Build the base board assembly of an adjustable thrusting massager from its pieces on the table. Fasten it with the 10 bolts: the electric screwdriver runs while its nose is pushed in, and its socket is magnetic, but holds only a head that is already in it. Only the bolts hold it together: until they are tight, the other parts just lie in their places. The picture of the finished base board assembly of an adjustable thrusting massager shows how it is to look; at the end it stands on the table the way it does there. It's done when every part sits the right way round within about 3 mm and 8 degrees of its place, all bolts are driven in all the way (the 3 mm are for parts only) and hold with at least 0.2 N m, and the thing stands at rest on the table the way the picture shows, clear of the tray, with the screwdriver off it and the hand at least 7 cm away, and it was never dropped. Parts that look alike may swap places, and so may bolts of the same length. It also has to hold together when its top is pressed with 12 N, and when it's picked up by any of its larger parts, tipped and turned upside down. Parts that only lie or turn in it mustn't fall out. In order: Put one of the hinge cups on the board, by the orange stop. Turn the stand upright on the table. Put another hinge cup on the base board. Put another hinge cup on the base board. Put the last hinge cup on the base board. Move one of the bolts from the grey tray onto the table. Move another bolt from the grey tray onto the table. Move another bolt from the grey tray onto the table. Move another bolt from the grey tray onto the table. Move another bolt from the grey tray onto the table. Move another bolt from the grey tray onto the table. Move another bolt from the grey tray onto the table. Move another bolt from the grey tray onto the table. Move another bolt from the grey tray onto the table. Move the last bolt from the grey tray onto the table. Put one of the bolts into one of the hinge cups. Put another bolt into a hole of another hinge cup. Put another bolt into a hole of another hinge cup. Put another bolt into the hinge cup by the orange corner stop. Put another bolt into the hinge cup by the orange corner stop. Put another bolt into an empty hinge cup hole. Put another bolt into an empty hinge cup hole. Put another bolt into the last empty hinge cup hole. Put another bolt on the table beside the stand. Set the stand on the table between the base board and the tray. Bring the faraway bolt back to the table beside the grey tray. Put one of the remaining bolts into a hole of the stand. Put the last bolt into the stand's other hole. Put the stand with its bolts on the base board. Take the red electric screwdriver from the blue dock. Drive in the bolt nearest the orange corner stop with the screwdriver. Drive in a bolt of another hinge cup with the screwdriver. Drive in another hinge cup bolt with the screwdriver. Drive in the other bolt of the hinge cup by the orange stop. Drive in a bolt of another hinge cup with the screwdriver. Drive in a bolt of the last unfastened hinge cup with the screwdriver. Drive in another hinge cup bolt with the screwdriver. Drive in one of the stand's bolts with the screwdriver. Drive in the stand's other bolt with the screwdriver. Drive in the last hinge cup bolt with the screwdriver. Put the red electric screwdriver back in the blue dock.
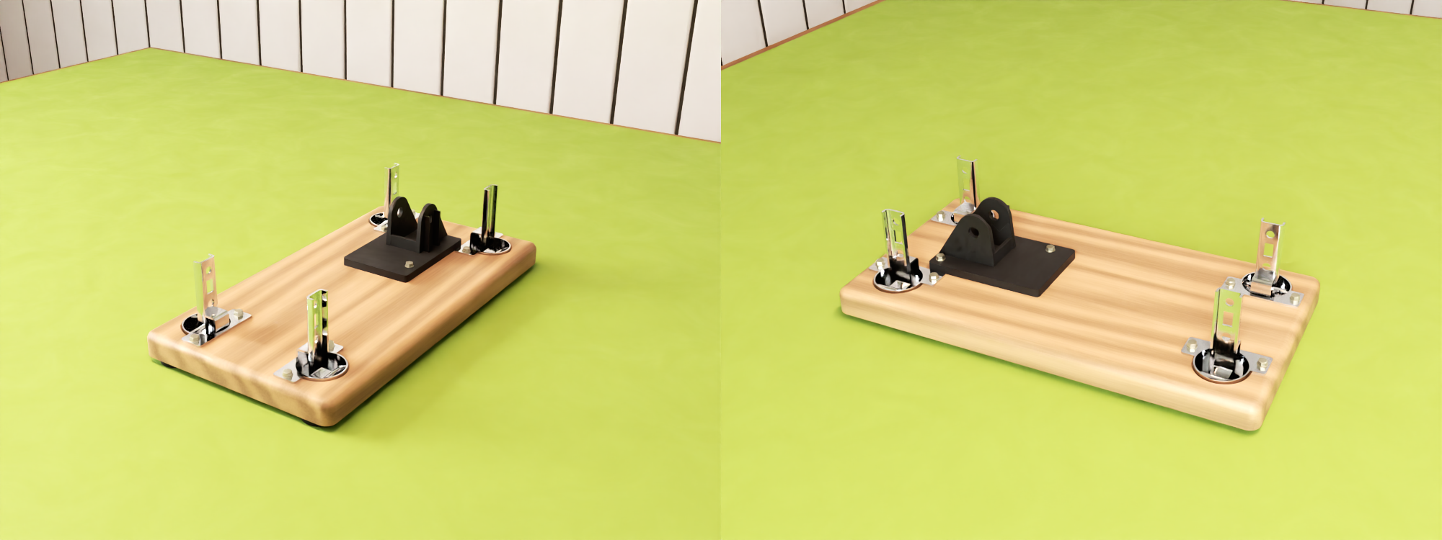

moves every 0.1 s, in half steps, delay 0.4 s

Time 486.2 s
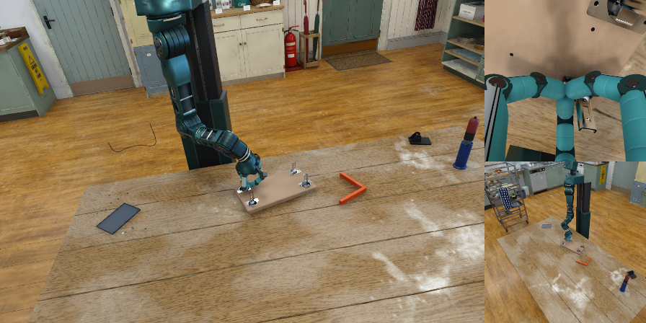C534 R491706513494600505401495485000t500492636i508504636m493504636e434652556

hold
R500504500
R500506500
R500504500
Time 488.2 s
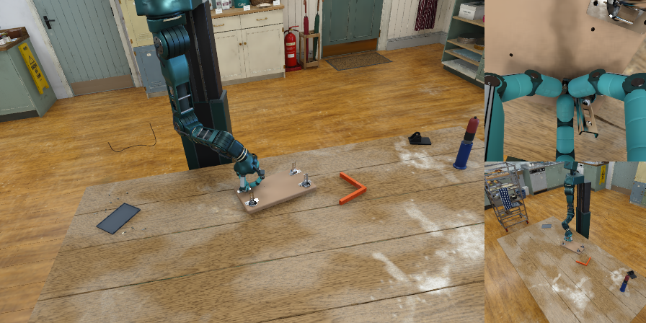C534 R491707513499600500401499485009t500487636i511507636m489506636e430652560

R501490502497500497500
R497490503493500492500
R496488501491500490500
R498488501491500490500
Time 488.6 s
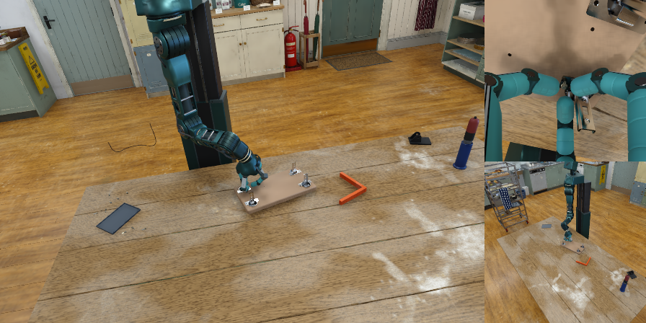C534 R491706513490599509402491484015t500484636i513508636m487508636e435653555

R500490500491500490500
R500494500493500492500
hold
hold
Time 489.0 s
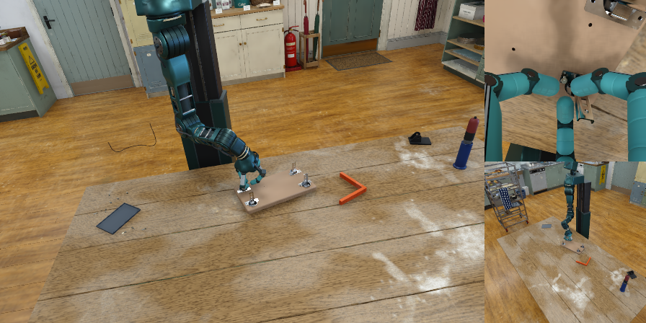C534 R491703513496600504401496485015t500484636i513508636m487508636e433652557

hold
hold
hold
hold
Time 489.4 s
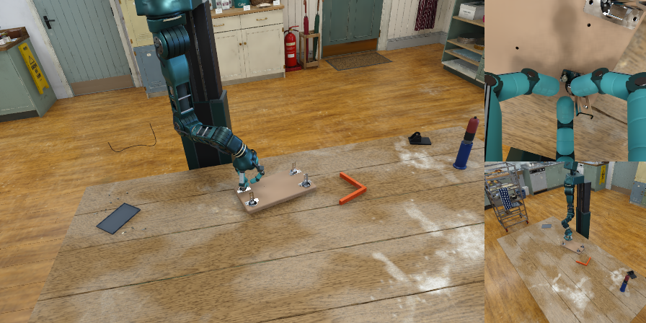C534 R491702513500600500401500485015t500484636i513508636m487508636e430652560

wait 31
R500498500
R500492500
R500484500
R500470500
R500460500
R494462500500502500500
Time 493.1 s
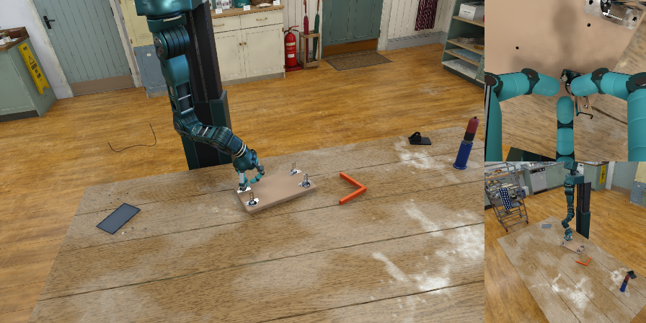C534 R491702513500600500401500485015t500484636i513508636m487508636e430652560

R487466498498504501500
R472466492498510501500
R454464485498516501500
R431472479498522501500
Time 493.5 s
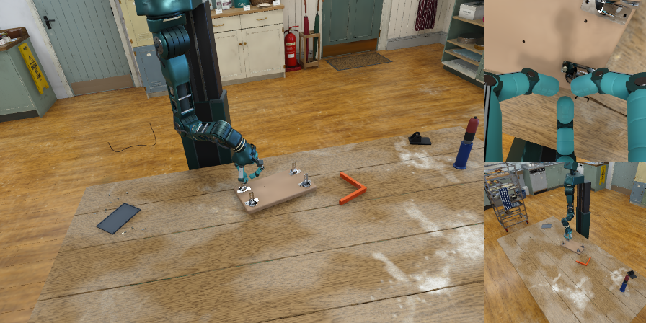C534 R491695513501600500401500485015t500484636i513508636m487508636e431652560

R411480475496526501500
R401486471496530499500
R400490472496532499500
R397494471496532499500
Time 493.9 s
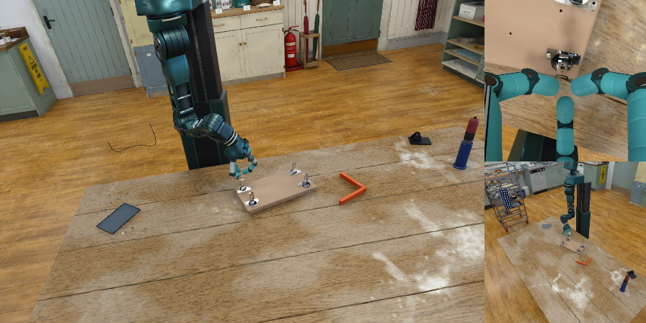C534 R483688510501600498400501494015t500484636i513508636m487508636e430652562

R397498471494532500500
R397500477494532502500
R398502481496532501500
R398502481496532499500
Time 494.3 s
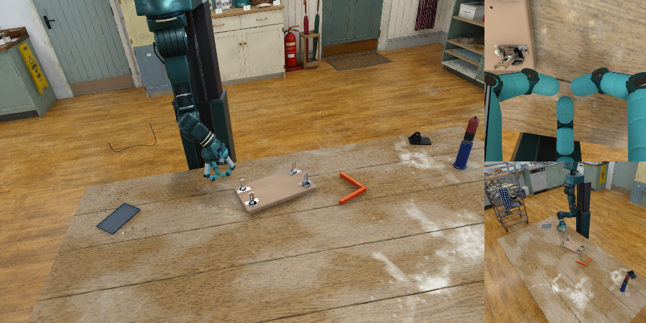C534 R461685504502600495401503517015t500484636i513508636m487508636e432651570

R396502481496532499500
R397504485496532499500
R397506490495532497500
R396510494497532497500
